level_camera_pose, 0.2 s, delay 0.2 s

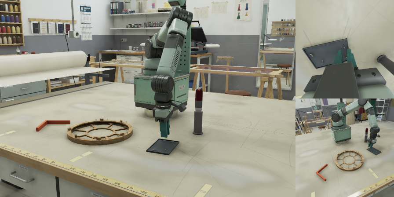R 75 422 1217, 7 99 13, 38 -14 91, 17. Camera 465, 0 22 98, 100 0 0
R519606554507599513538486591017

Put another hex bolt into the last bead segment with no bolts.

R519608554506599514537485592017
